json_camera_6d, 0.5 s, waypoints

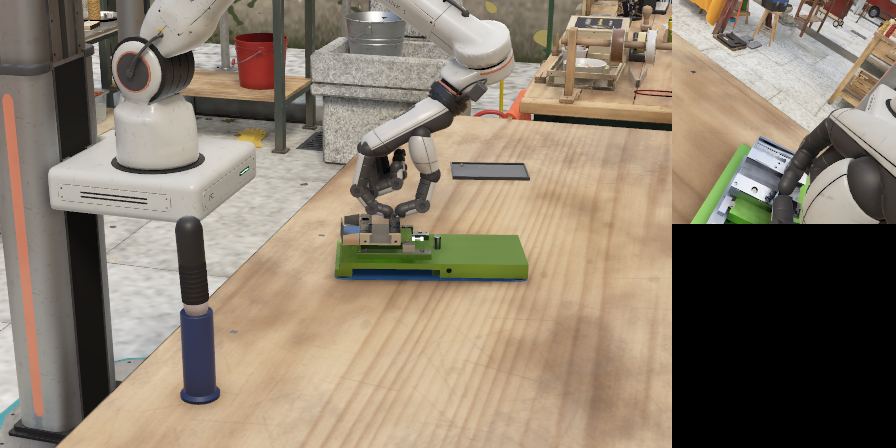R 89 -8 1741, -1 99 16, -100 -2 6, 0, tips 25 53 154, 27 77 156, 9 64 89, -14 61 80, -31 60 72. Base. Camera 1415, 0 -94 -34
{"arm": {"position": [0.089, -0.008, 1.741], "rotation": [-0.059, 0.156, -0.986, -0.998, -0.021, 0.057], "gripper": 0.000, "thumb": [0.025, 0.053, 0.154], "index": [0.027, 0.077, 0.156], "middle": [0.009, 0.064, 0.089], "ring": [-0.014, 0.061, 0.080], "little": [-0.031, 0.060, 0.072]}, "base": [0.000, 0.000, 0.000]}

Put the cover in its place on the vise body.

{"arm": {"position": [0.088, -0.007, 1.741], "rotation": [-0.116, 0.159, -0.980, -0.993, -0.046, 0.110], "gripper": 0.000, "thumb": [0.026, 0.063, 0.150], "index": [0.028, 0.068, 0.151], "middle": [0.009, 0.064, 0.089], "ring": [-0.014, 0.062, 0.079], "little": [-0.030, 0.059, 0.072]}, "base": [0.000, 0.000, 0.000]}
